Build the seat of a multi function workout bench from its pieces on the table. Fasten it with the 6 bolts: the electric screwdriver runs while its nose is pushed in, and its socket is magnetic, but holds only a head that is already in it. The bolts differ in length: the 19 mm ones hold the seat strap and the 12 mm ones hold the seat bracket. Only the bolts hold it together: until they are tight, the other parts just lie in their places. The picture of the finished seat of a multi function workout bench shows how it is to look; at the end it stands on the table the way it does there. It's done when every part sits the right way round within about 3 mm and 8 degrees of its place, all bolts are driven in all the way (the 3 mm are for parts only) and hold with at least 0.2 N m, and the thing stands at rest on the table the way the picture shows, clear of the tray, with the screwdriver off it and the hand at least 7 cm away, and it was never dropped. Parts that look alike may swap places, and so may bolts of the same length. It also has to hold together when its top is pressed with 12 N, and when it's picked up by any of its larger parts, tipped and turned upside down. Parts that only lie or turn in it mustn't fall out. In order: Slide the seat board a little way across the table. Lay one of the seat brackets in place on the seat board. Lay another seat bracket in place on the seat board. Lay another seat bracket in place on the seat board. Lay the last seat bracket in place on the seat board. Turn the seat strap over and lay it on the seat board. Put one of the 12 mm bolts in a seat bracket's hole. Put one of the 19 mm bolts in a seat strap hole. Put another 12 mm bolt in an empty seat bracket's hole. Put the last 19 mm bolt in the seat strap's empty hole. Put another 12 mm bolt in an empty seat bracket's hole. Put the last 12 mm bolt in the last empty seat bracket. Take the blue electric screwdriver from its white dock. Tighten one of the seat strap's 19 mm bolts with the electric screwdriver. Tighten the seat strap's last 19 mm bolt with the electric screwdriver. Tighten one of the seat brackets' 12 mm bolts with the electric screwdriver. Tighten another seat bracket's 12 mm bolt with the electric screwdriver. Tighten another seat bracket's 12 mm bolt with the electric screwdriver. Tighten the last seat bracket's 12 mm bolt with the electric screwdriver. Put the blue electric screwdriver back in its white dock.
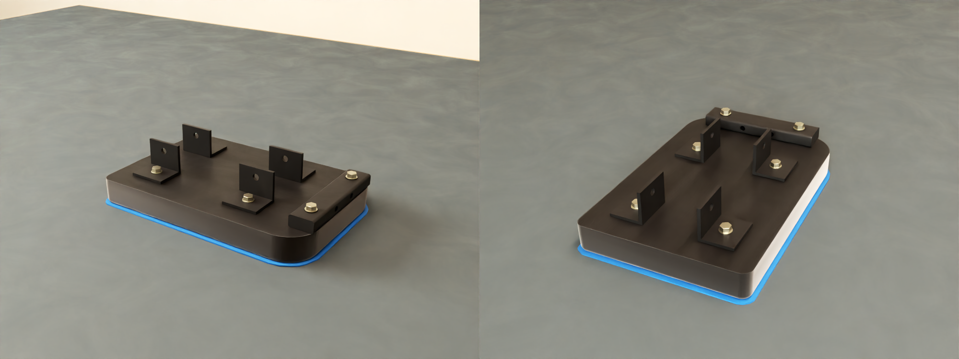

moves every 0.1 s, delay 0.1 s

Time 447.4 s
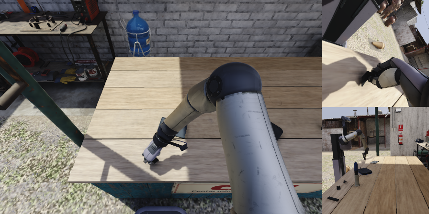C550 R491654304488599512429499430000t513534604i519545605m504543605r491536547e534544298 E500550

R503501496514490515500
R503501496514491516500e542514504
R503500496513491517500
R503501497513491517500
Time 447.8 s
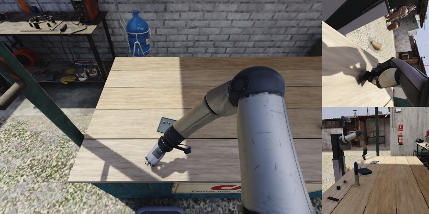C550 R491654303466591526438500422000t513534604i519545605m504543605r491536547e550548299 E500550

R503503497512490517500e536522500
R502505498512490517500
R503507497511491516500m500494497
R502508498509493514500
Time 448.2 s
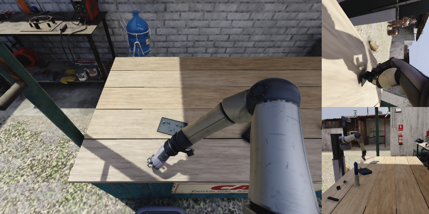C550 R491655303449580532446500416000t513534604i519545605m504543605r491536547e559554299 E500550

R502506498
R500503499503498505500
Rt500512495
hold
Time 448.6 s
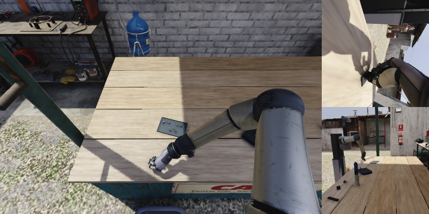C550 R491657302439572535450500413000t513534604i519545605m504543605r491536547e566561299 E500550

hold
hold
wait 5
Ri499493497
hold
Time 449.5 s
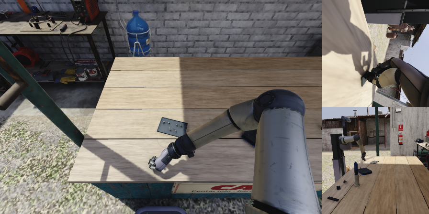C550 R492657303439572535450500413000t513534604i520545605m504543605r491536547e566561299 E500550

hold
Rt500508497i499496498m500496498
Rt500502500i500499500m500499500
Rt500499500i500501500m500501500
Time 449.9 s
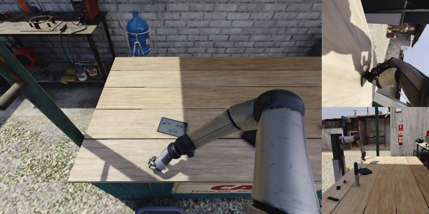C550 R492657303439572535450500413000t512533604i520545605m504544605r491536547e566561299 E500550

Rt500498500i500503500m500502500
Rt500497500i500504500m500504500
Rt500495500i500506500m500507500r500500501
Rt500493500i500508500m500509500r500499504
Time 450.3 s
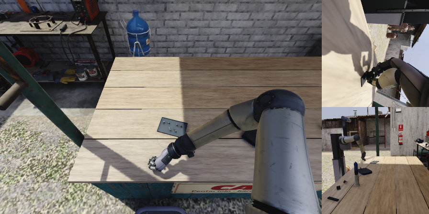C550 R492657303439572535450500413005t512530604i520548605m504547606r491536547e566561299 E500550

Rt500494500r500498505
Rm501504500r500498506
Rt500498500m501502500
R499499499499500498500r500500503
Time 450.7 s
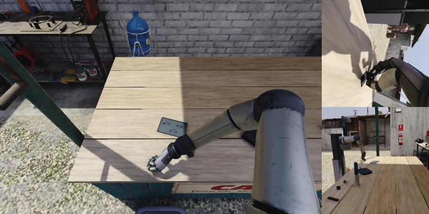C550 R492657303439572535450500413018t512524604i520555605m505555605r491534553e566561299 E500550

R498498500496500493500
R497497500492499487500
R497496500490499482500
R497497500489500480500
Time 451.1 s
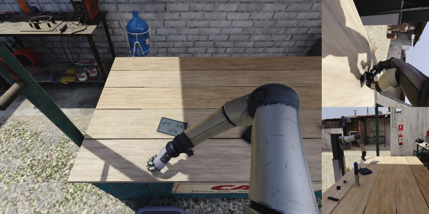C550 R491656303445578530451499413019t512523604i520555605m505556605r491534555e561558300 E500550

R498497500489500479500
R498497501489501479500
R498497501489500479500
R497497501489500479500
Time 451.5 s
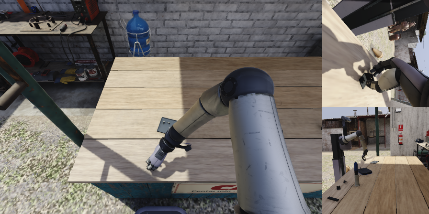C550 R492656302468593518450500413019t512523604i520555605m505556605r491534555e538546299 E500550

R497498501489500479500
R497498501489500480500
R497498501489500481500
R498498501491500483500e469506492
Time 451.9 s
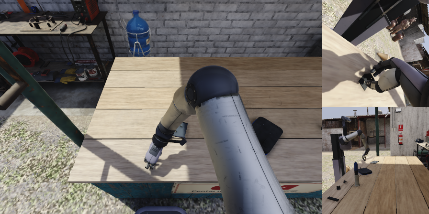C550 R492656302490599505450500413020t512523604i520555605m505556605r491534555e520545296 E500550

hold
hold
hold
hold
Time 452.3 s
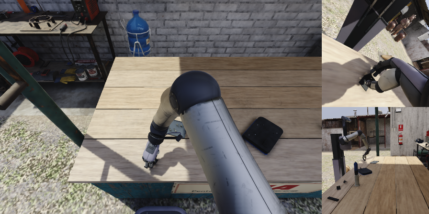C550 R492655303500600500450500413020t512523604i520555605m505556605r491534555e516546295 E500550

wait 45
R499502499500503500500
R499505499499508500500
R500505499499510499500
R500504499
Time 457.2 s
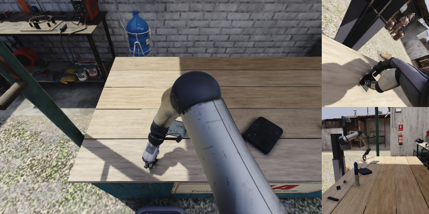C550 R492657302500600500445500417020t512523604i520555605m505556605r491534555e517547295 E500550

R500501499
hold
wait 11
Rt500505500i500496500m500495500
hold
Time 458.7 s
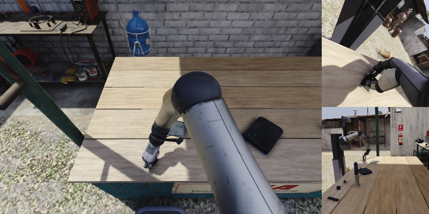C550 R492657302500600500443500418019t512524604i520555605m505555605r491534555e517547295 E500550

Rt500505500i500496500m500494500
Rt500504500i500496500m500494500
Rt500504500i500496500m500494500
Rt500504500i500496500m500494499
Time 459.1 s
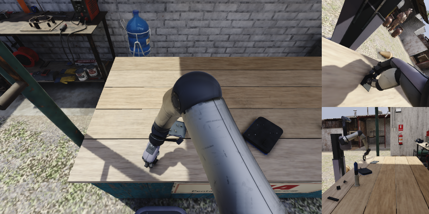C550 R492657302500600500443500418007t513530604i520550605m505548606r491534555e517547295 E500550

Rt500504500i500495500m500495499
Rt500505500i500495500
R500497499t500500499m500499500
R499489499t500505498i499499499m500498499
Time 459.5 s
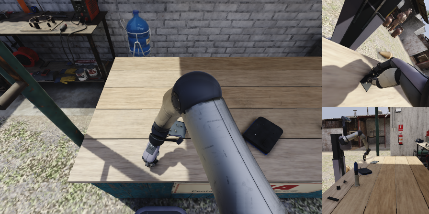C550 R492657302500600500443500418000t513532605i521546606m506544605r491534555e517546295 E500550

R499481499t501509496i499498498m499496497r500500498
R499476499t501513495i499497498m499494496
R499477499t501512496m499495497r500500498
R500484499t501510497r500500498
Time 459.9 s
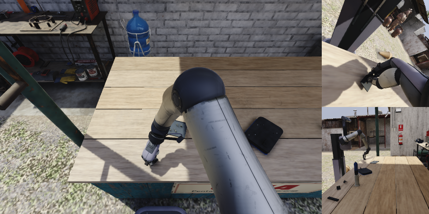C550 R492651302500600500443500418000t513534604i520546605m505543605r491534553e517541292 E500550

R500492500500500501500r500500498
R500497500r500500498
Ri499495498r500500498
Rr500500498
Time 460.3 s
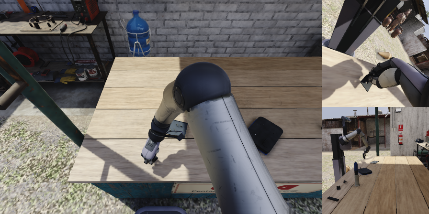C550 R492649302499600500443499418000t513534604i520546605m505543605r491534551e518540292 E500550

Rr500501498
Rr500501498
Rr500501498
hold
Rr500501499
